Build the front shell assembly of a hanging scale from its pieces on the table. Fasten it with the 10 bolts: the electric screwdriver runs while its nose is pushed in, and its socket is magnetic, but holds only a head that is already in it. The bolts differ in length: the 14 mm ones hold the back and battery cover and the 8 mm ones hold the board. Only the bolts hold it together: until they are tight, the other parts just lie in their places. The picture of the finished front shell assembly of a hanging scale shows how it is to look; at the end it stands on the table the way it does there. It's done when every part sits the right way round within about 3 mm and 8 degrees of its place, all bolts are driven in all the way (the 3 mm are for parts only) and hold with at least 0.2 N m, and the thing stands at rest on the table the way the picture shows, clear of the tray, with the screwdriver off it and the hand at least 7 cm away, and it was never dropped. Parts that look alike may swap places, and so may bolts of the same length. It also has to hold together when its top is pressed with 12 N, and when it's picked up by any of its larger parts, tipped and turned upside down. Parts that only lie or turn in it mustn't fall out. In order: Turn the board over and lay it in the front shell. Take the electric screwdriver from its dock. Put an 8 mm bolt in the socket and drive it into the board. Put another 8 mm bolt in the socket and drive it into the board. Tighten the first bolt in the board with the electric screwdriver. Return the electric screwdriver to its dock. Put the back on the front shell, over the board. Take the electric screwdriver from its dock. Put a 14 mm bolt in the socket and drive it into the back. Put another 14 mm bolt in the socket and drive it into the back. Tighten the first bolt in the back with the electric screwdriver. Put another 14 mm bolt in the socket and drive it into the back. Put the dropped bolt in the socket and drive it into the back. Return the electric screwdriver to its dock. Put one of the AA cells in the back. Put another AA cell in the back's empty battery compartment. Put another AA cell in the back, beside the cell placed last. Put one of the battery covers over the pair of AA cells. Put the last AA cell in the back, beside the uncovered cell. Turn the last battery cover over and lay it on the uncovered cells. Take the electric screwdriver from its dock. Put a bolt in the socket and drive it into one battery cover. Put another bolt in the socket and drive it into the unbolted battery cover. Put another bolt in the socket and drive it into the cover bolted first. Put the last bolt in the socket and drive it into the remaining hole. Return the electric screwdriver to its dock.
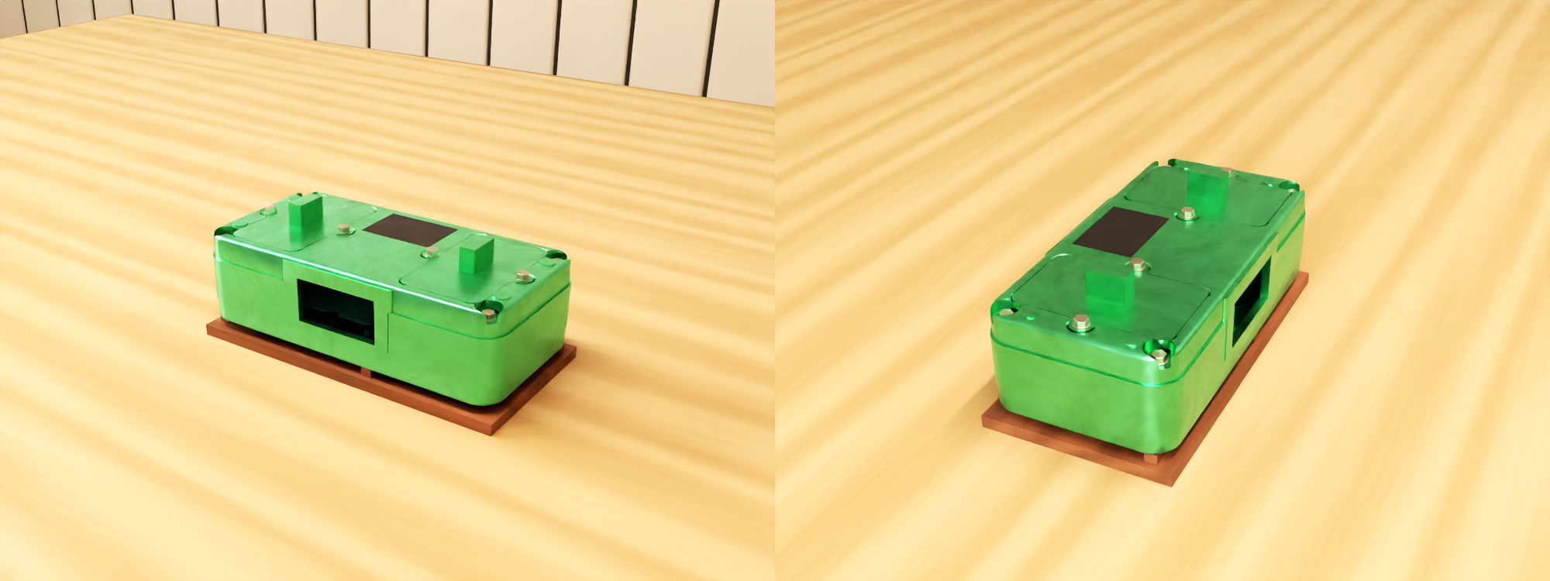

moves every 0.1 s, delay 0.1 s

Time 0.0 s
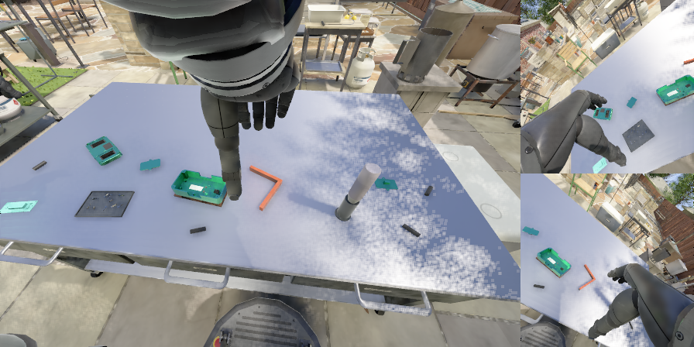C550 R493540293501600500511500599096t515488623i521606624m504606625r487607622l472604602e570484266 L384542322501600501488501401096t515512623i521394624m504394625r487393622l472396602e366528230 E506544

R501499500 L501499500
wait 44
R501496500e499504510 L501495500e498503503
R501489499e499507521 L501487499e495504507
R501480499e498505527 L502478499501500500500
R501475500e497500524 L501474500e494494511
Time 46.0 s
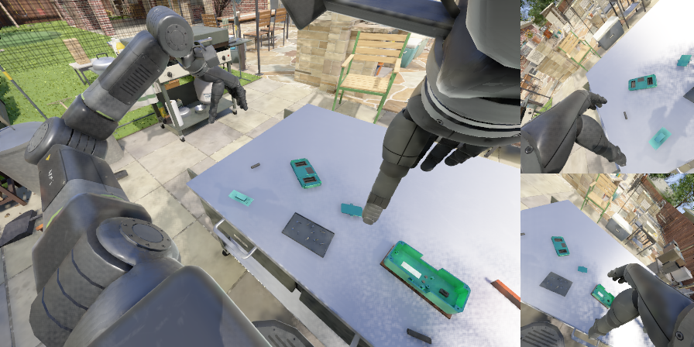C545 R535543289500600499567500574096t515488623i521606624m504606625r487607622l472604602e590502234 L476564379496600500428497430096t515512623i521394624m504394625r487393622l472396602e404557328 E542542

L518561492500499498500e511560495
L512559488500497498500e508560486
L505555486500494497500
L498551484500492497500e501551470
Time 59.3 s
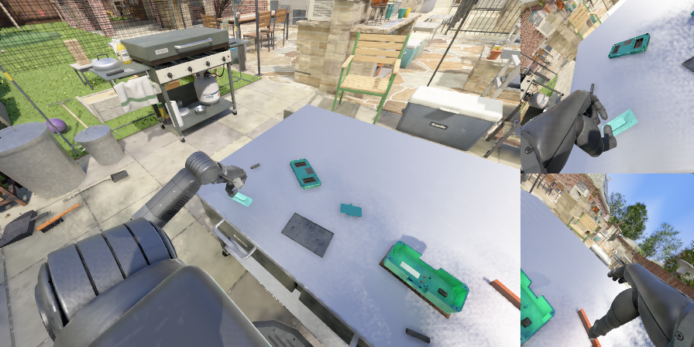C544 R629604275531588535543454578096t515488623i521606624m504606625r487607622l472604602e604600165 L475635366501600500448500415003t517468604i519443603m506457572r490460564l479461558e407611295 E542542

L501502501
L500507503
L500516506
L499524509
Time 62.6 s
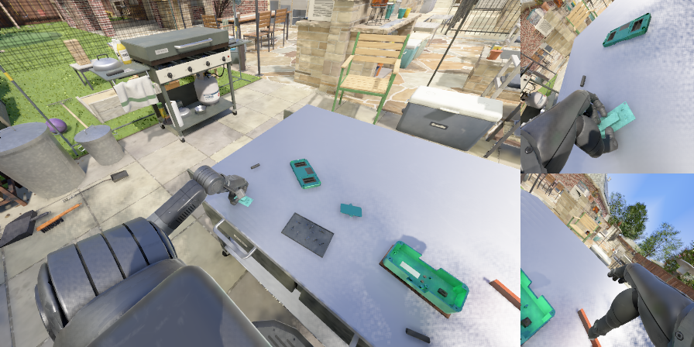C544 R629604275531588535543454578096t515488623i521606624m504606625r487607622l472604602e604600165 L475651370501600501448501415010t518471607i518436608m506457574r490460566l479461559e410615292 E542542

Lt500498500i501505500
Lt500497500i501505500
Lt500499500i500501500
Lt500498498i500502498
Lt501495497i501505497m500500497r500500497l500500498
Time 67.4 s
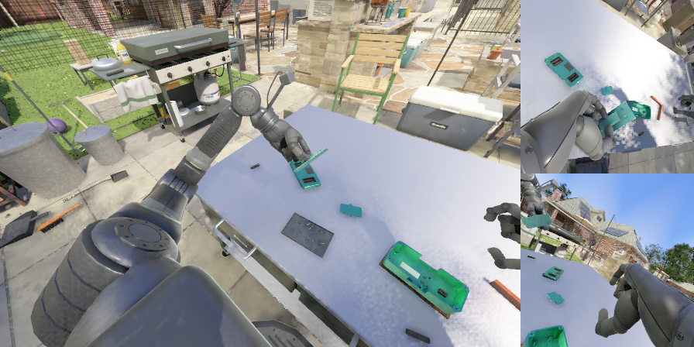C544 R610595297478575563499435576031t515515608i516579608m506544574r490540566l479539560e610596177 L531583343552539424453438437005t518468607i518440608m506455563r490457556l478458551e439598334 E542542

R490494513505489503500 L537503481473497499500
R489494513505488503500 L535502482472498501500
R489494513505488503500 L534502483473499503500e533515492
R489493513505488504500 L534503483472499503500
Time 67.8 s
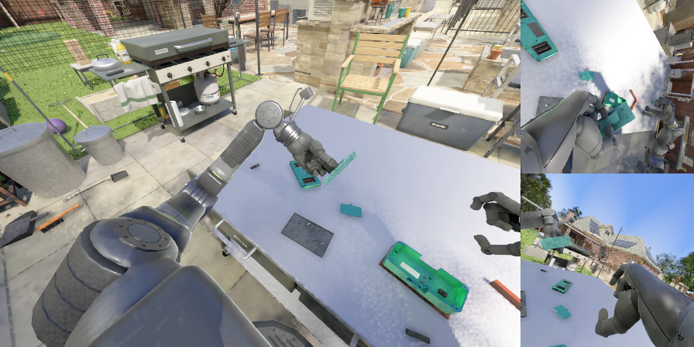C544 R605593303464569563490430571031t515515608i516579608m506544574r490540566l479539560e608601187 L547584334556507417454420462005t518468607i519440608m506455563r490457556l478458551e452606331 E542542

R489494513505489504500 L534503483472499504500
R489494512505490503500 L532502483472499504500
R489495510504491503500 L530503483473500504500
R491495509503492503500 L529509484473501505500
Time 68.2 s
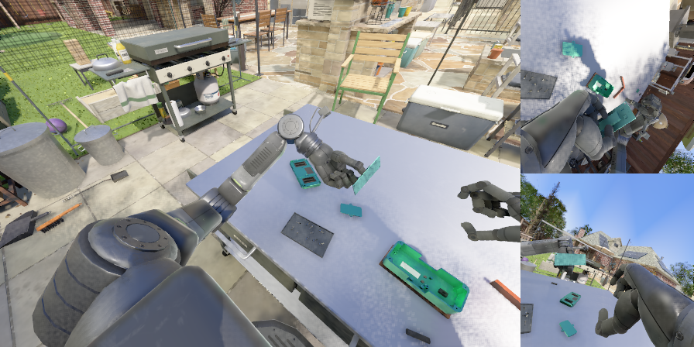C544 R601590308452563561484425564031t515515608i516579608m506544574r490540566l479539560e606604197 L559584328557481420458410491005t518468606i519440608m506455563r490457556l478458551e464611327 E542542

R491496509503492502500 L528515486473501507500
R493496508503493502500 L527521487474502508500
R494496507503494502500 L524523488476502509500
R496497505502496501500 L520521490480503508500
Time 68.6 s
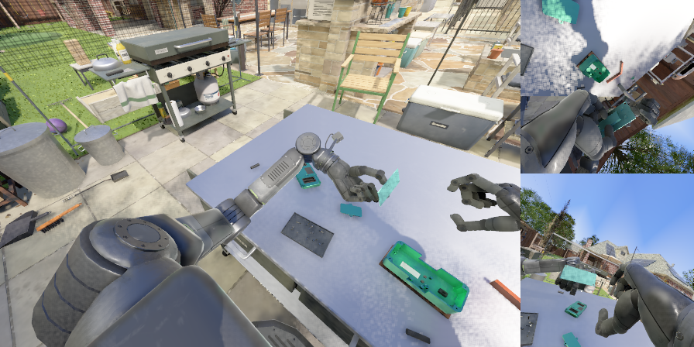C544 R597588312443558558479421558031t515515608i516579608m506544574r490540566l479539560e604605205 L573589322559455433467411531005t518468606i519440608m506455563r490457556l478458551e474615320 E542542

R496498503501497501500 L515516492484502507500
R497498502 L510511495489501505500
R498499501500499500500 L505506497494501503500
R499498501 L502502499497500501500t500494497
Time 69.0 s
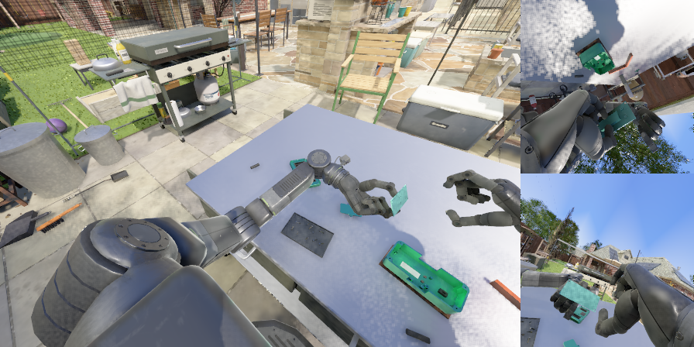C544 R596588313439556556478420555031t515515608i516579608m506544574r490540566l479539560e603605209 L579596319562447442477417551005t518468606i519440608m506455563r490457556l478458551e479617316 E542542

R499499500
L499499499500500500500
hold
hold
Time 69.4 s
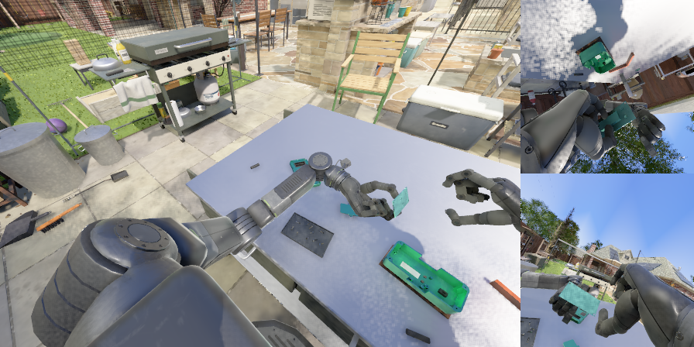C544 R596588314439556556477420555031t515515608i516579608m506544574r490540566l479539560e603604210 L580597319563445445478419555005t518468607i519441608m506455563r490457556l478458551e480617315 E542542

hold
E495499
E474497
E442494
E409490
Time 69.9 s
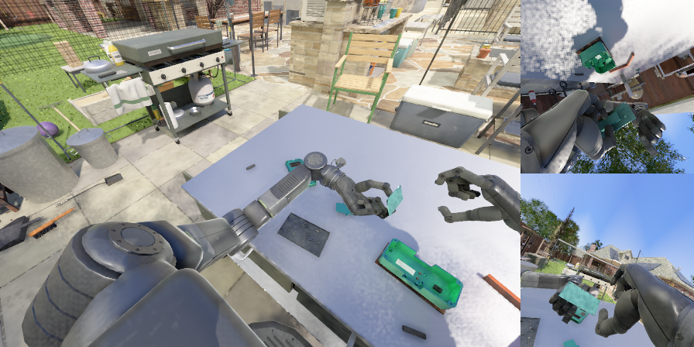C544 R591588319436556553475420554031t515515608i516579608m506544574r490540566l479539560e604605215 L575597323566446447476419553005t518468607i519441608m506455563r490457556l478458551e476617314 E539542

E386488
E379487
E389488
E418491
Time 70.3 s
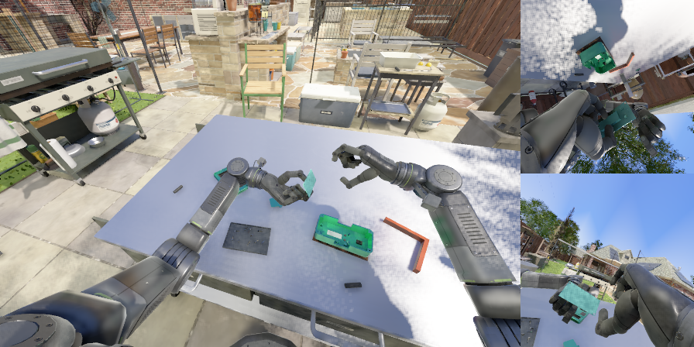C542 R550589347421556524456420540031t515515608i516579608m506544574r490540566l479539560e602605256 L534598344581446477457419540005t518468607i519441608m506455563r490457556l478458551e445618298 E516539

hold
hold
hold
hold
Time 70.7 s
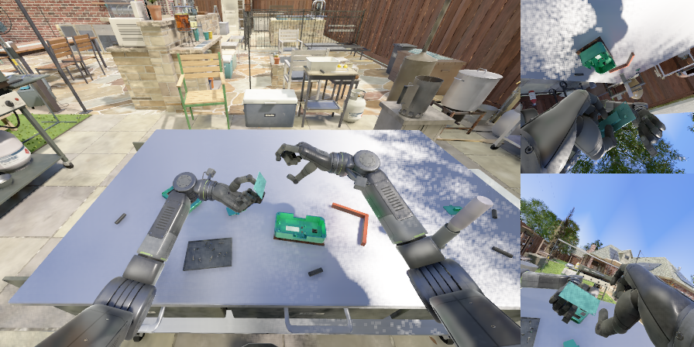C541 R515589356417556501446420526031t515515608i516579608m506544574r490540566l479539560e590606283 L500599349584446500448419526005t518468607i519441608m506455563r490457556l478458551e428618280 E500537

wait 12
R496501499
R492504499500500501500
R485509499
R480513499
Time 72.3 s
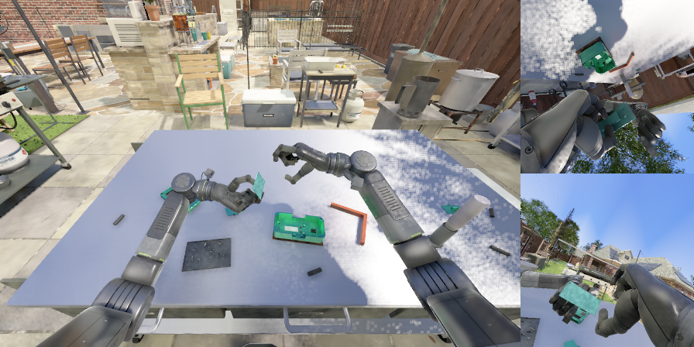C541 R514590356417556501446420526031t515515608i516579608m506544574r490540566l479539560e589606283 L500599349584446500448419526005t518468607i519441608m506455563r490457556l478458551e427618280 E500537

R476515499
R476517498500499500500
R480514498
R484511498e492503500
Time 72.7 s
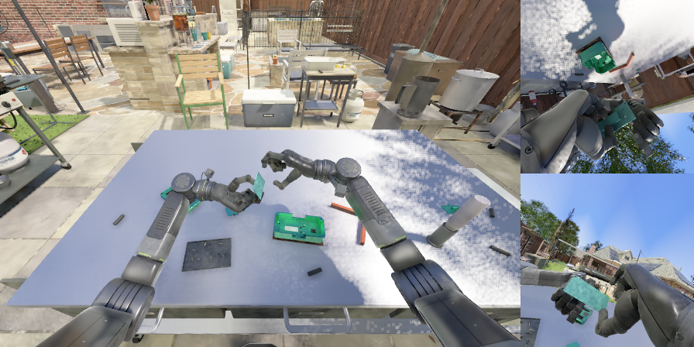C541 R504596356416555500447419526031t515515608i516579608m506544574r490540566l479539560e583610284 L500599349584446500448419526005t518468607i519441608m506455563r490457556l478458551e427618280 E500537

R488507499
R491505499
R494502499
hold
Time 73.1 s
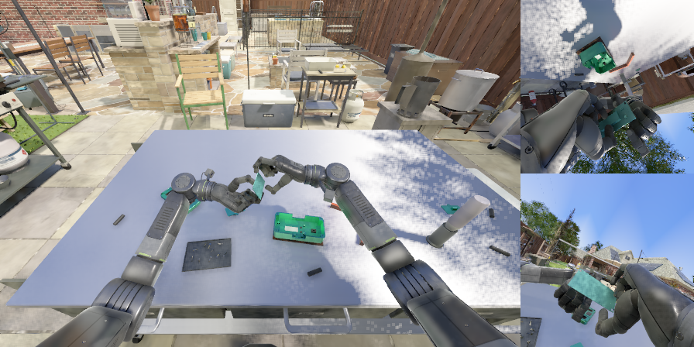C541 R499600356416555500447419526031t515515608i516579608m506544574r490540566l479539560e580611284 L500599349584446500448419526005t518468607i519441608m506455563r490457556l478458551e427618280 E500537

hold
L500499499
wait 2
Rt501503499i501496500
R500499499t501504499i501495500
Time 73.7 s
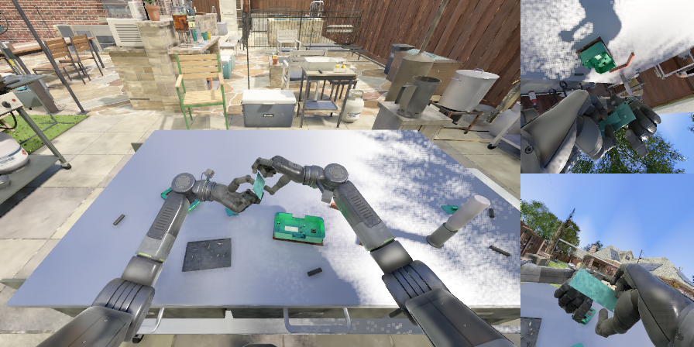C541 R498600356416555500447419526031t515515608i516579608m506544574r490540566l479539560e580611284 L500599349584446500447419526005t518468607i519441608m506455563r490457556l478458551e428618280 E500537

R500499499499500501500t501504499
Rt500505500i500495500
R500499499500500500500t500504500i500495500
Rt500501500i500495500
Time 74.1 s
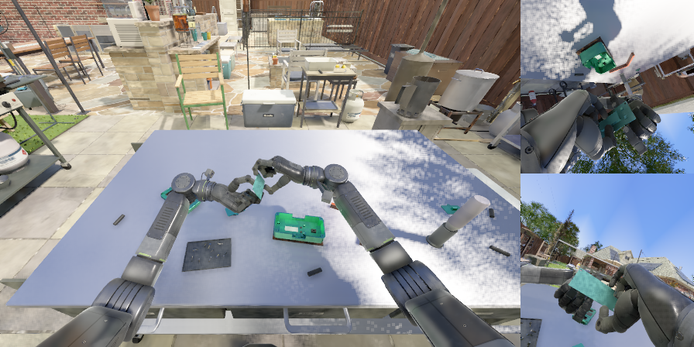C541 R498601356416554499448419527023t516520607i517572608m506544574r490540566l479539560e580611284 L500599349584446500447419526005t518468607i519441608m506455563r490457556l478458551e428618280 E500537

Rt500499499i500499499
Rt500501499i500497499m500500498r500500498l500500499
Rt500503499m500500497r500500497l500500497
Rt501504499i501496499m500500497 Lt500497499i501506497
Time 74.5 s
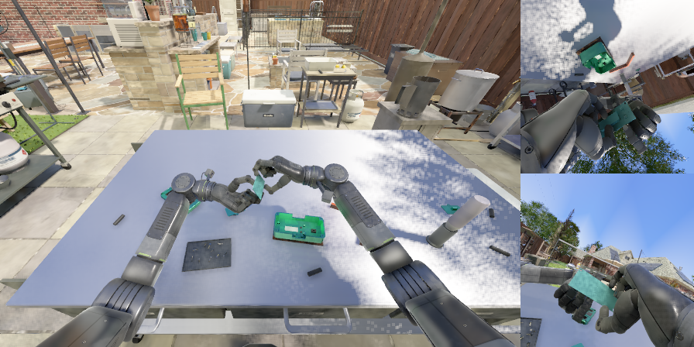C541 R499600356416555500447419526022t516520606i517570608m506544573r490540565l479539559e580611284 L500599349584446500447419526005t518468607i519441608m506455563r490457556l478458551e428618280 E500537

Rt501504499i501496499m500500497r500500497l501500497 Lt500499500i500501500
Ri501495499m500500497r500500497 Lt500501500i500499500
Rm500500497r500500497l500500498 Lt500502500i500498500
Rm500500497r500500497l500500498 Lt500503500i500498500
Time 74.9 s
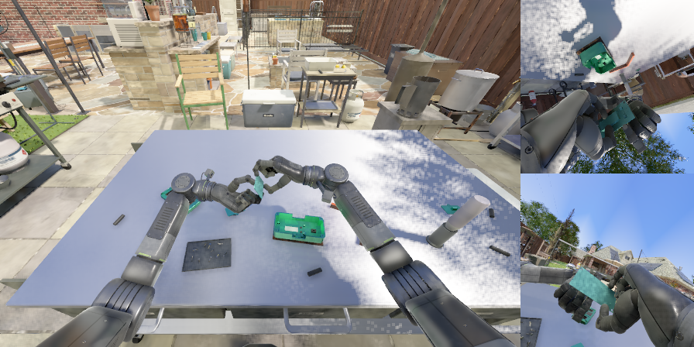C541 R499601356416555500447419526020t517522606i517570608m506544570r490540562l479539556e580611284 L500599349584446500448419526006t518468607i518440608m506455563r490457556l478458551e427618280 E500537

Rm500500497l500500498 Lt500503500i500497500
Rt500503499m500500497r499501498l500501498 Lt500507500i499491500m500501503r500501502l500501502
Rm500501498 Lt499505500i498490500m500501507r500501504l501503503
Rl500501499 Li498491500m500502507r501503505l501502505
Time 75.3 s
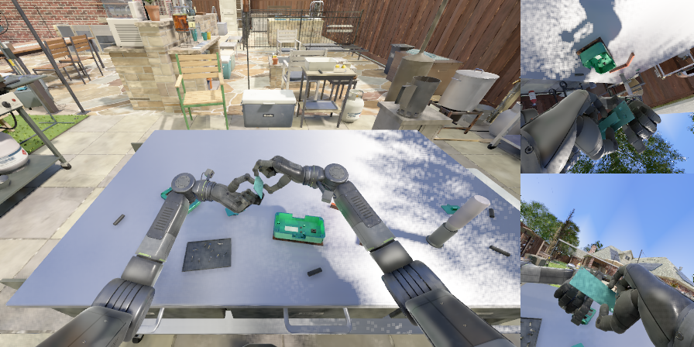C541 R499600356416555500447419526020t517522607i517570608m506544566r490540559l479540553e580611284 L500599349584446500448419526012t518473607i518436608m506456564r490457556l478459551e427618280 E500537

Rr500501499l500501499 Li498494500m500500506r500501506
L499500499i499500500m500500505r500500504
Rr500502499 L496502499t500500499i500503500r500500504l500500502
L490506500r500500502
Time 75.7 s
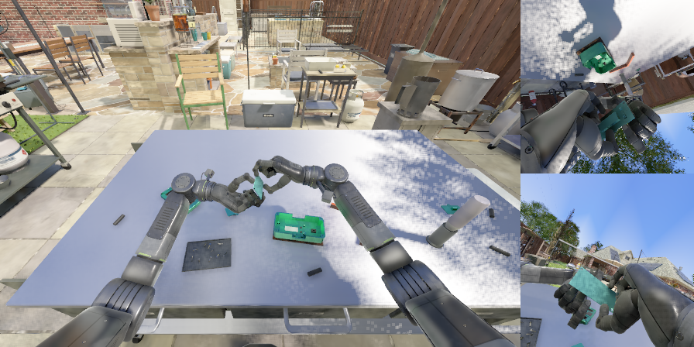C541 R499601356416555500447419526020t517522607i517570608m506545565r490541558l478541552e580611284 L500599349584446500447419526019t517476607i517428608m506457573r490459563l479461556e428618280 E500537

L483510500r500500502l500500502
L479513499i500501500r500500501
L477514499l500500502
L479513499
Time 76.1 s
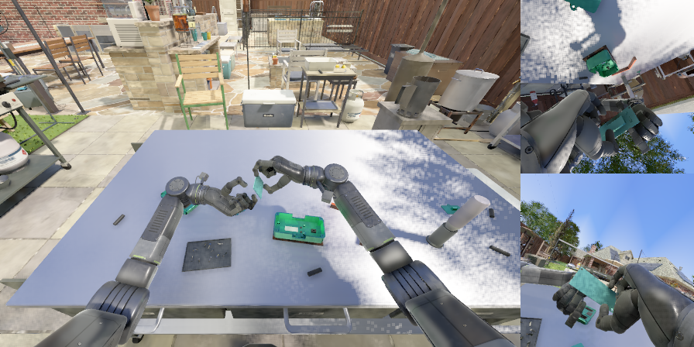C541 R498601356416555500447419526020t517522607i517570608m506545565r490543557l478541552e580611284 L494603349584446500448419526018t517476606i517430608m506457574r490459566l478461558e425619279 E500537

L485509499
Ri501495498 L490506499
hold
hold
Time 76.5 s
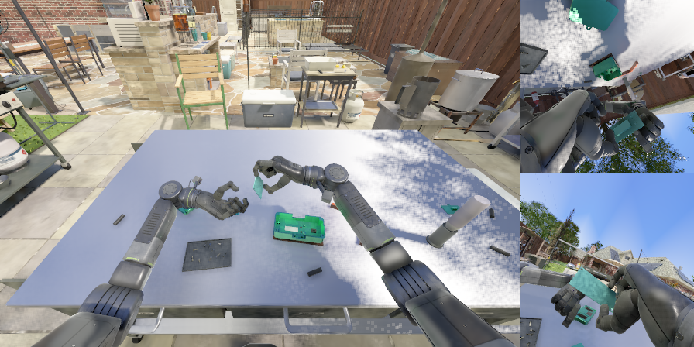C541 R499601356416555500447419526020t517522607i517570608m506545565r490543557l478541552e580611284 L487607349584446500447419526017t517476606i517430608m506457574r490460566l478461560e422619277 E500537

hold
Ri500495498
hold
hold
hold
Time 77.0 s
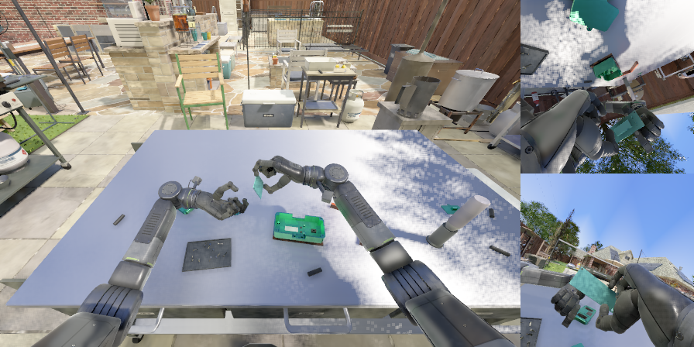C541 R499601356416555500447419526020t517522607i517570608m506545565r490543557l478541552e580611284 L487608349584446500447419526017t517476606i517430608m506457574r490460566l478461560e422619277 E500537

hold
Rt499503499
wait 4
R500499499500501500500 L499500499501500501500
R501500498 L498501500503500502500
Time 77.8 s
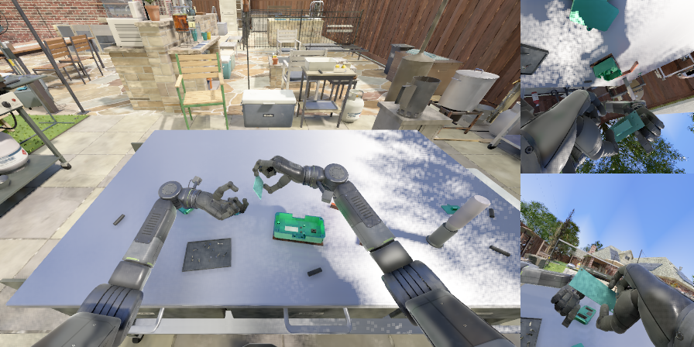C541 R499601356416555500447419526020t516522607i517570608m506545565r490543557l478541552e580611284 L487607349584446500447419526017t517476606i517430608m506457574r490460566l478461560e422619277 E500537

R503501498499503499500 L495502500507499505500
R504502497498504497500 L493504500512499507500
R505504497497506496500 L489506500517499510500
R506506497496507496500 L487508500520498513500
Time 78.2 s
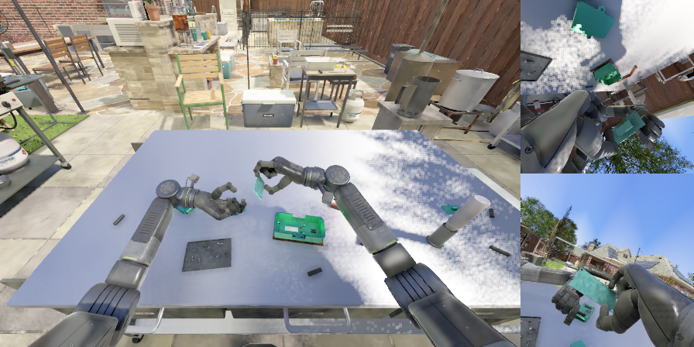C541 R499601355417556502447421529020t516522607i517570608m506545565r490543557l478541552e582612282 L485609350587451496452414518017t517476606i517430608m506457574r490460566l478461560e420618277 E500537

R508507496495509495500 L485510500522498515500
R510508495494510493500 L485511499524498516500
R511509494494512492500 L485511498524498516500
R512511494493513492500 L485510498524498515500
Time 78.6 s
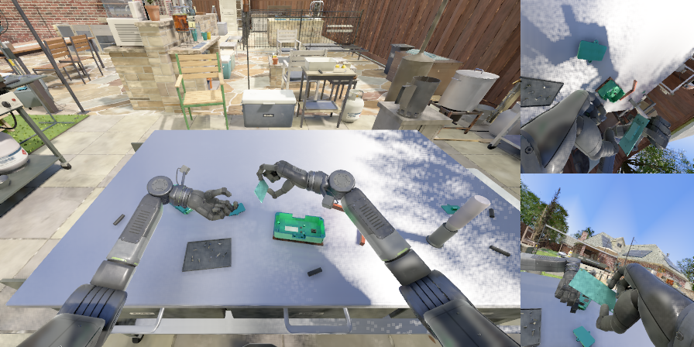C541 R502605354422563507445427541020t516522607i517570608m506545565r490543557l478541552e589612278 L480614350595471486470405490017t517476606i517430608m506457574r490460566l478461560e414616276 E500537

R513511494493513492500 L485510499524498516500
R513511495493513492500 L485509499524498516500
R512511495493514492500e525483494 L484507499523500516500
R511511494493514492500 L483504500522502517500
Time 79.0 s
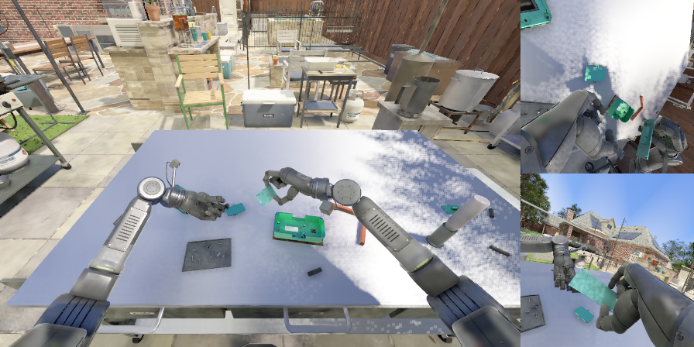C541 R507609353430571513446437555020t516522607i517570608m506545565r490543557l478541552e599608274 L474618350598494483488409461017t517476606i517430608m506457574r490460566l478461560e407616271 E500537

R511510493493513492500 L482501500522503518500
R511511494493513492500 L482500500521504518500
R512511495493513491500 L481499500521505518500
R512511495492514491500 L480498501521505519500
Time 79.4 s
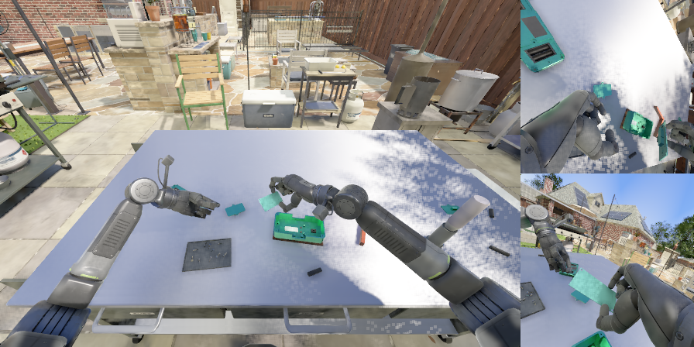C541 R512615351443580518452450573020t516522607i517570608m506545565r490543557l478541552e605605272 L466621350595527483508427432017t517476606i517430608m506457574r490460566l478461560e400614268 E500537

R511510495493514492500 L481498500521505519500
R511511495493514492500 L482498500521505518500
R512511495493513491500 L482499500521505518500
R512511496493513491500 L483499500521505518500
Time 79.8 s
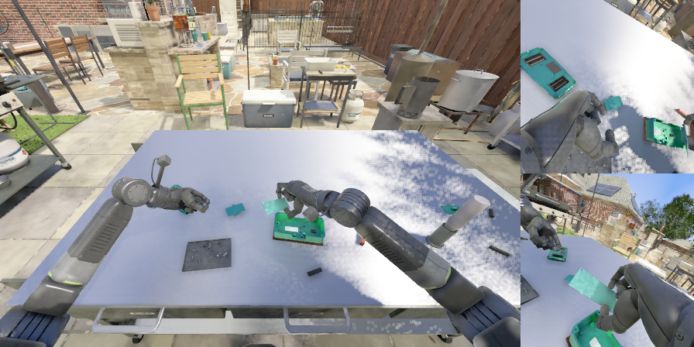C541 R517620350455587519461462584020t516522607i517570608m506545565r490543557l478541552e604608269 L459622351585551487517450415017t517476606i517430608m506457574r490460566l478461560e394610265 E500537

R511511495493514491500 L483496499520505520500
R511511495493514491500 L485492498519506520500
R511511495493514491500 L485487498518507521500
R512511496493513492500 L486485499518507521500
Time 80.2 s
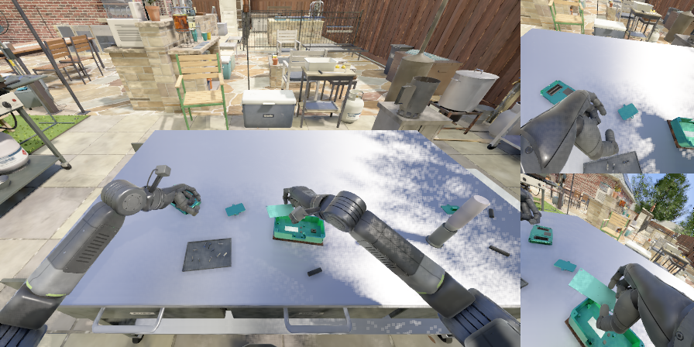C541 R522625348471594516476476594020t516522607i517570608m506545565r490543557l478541552e601610269 L451621352565576501519485403017t517476606i517430608m506457574r490460566l478461560e388608261 E500537

R512511496493513492500t501503499 L486482499517507522500
R512512496492513491500 L488483498517507522500
R511512496493513491500 L489482498517507522500
R511511496493512492500 L488483497517507522500
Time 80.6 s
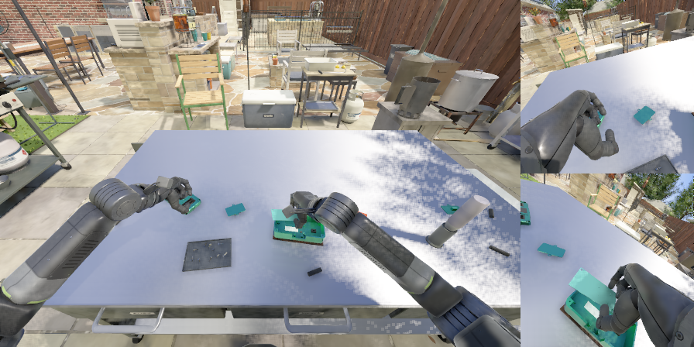C541 R527631346485598510492488599020t516522607i517570608m506545565r490543557l478541552e597612271 L444615352541590516509514401017t517476606i517430608m506457574r490460566l478461560e383603259 E500537

R509509496494511493500 L487483497516507521500
R508507497495509494500 L487484497516507521500
R506506497496507495500t500503498 L489486497514506519500
R506505498497506496500 L491489498512505515500
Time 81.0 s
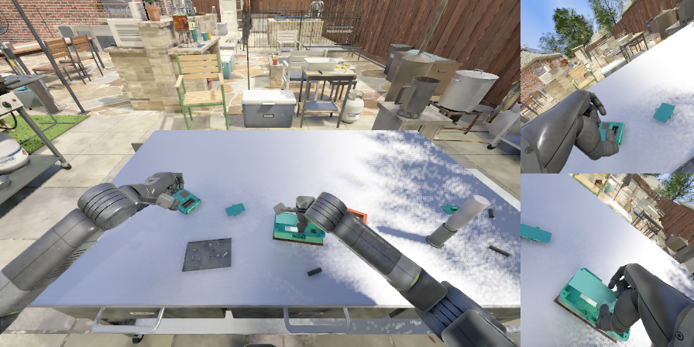C541 R531635345495600503507497600020t517522607i517570608m506545565r490543557l478541552e593613274 L438609352515592535492537407017t517476606i517430608m506457574r490460566l478461560e378598256 E500537

R505503499498504497500 L493491499509504511500
R503501499499503498500 L495494499506503507500
R502500499 L498496499503501504500
hold
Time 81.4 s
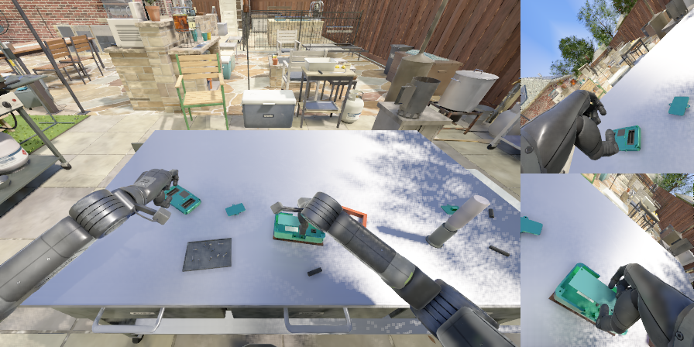C541 R533637345500600500513500599020t517522607i517570608m506545565r490543557l478541552e591613275 L435605352502588547479546414017t517476606i517430608m506457574r490460566l478461560e375595253 E500537

hold
hold
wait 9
R500501500499500499500
R500503501499500497500
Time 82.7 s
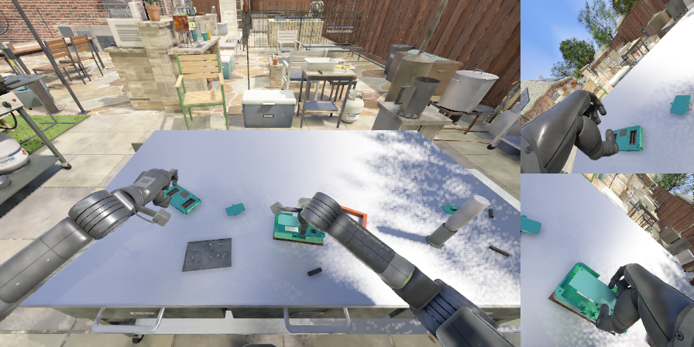C541 R533637344500600500514500599020t517522607i517570608m506545565r490543557l478541552e591613275 L434605352501588548479547414017t517476606i517430608m506457574r490460566l478461560e375595253 E500537

R500507503500500494500e496498507
R500511503500500492500
R500513502500500494500
R500512501
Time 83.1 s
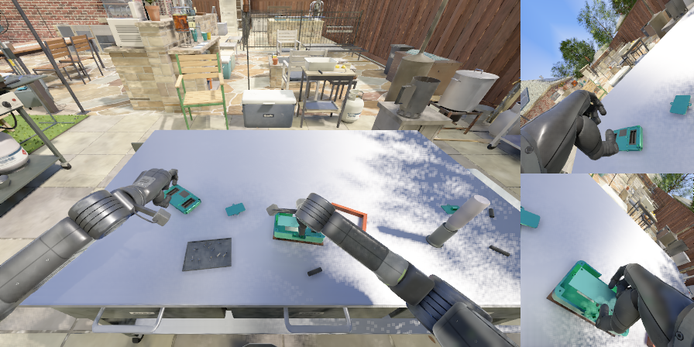C541 R533640345508600499514500599020t517522607i517570608m506545565r490543557l478541552e590613277 L434605351501588547479547414017t517476606i517430608m506457574r490460566l478461560e375595253 E500537

R501512500t499503498
R501510499500500500500
R501506499
R500502500t500503499
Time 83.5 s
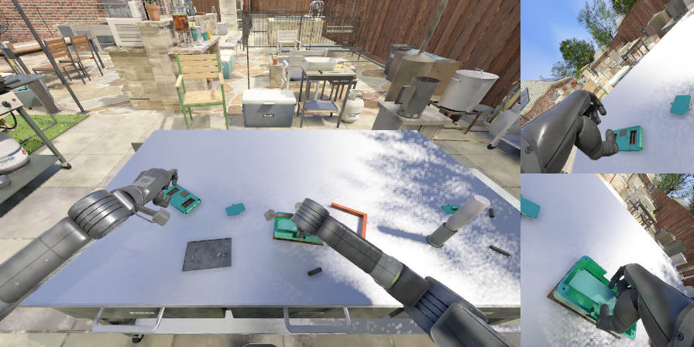C541 R534645346510599499514500599020t516522607i517570608m506545565r490543557l478541552e589614276 L434605352501588548479547414017t517476606i517430608m506457574r490460566l478461560e375595253 E500537

hold
hold
hold
R501499499
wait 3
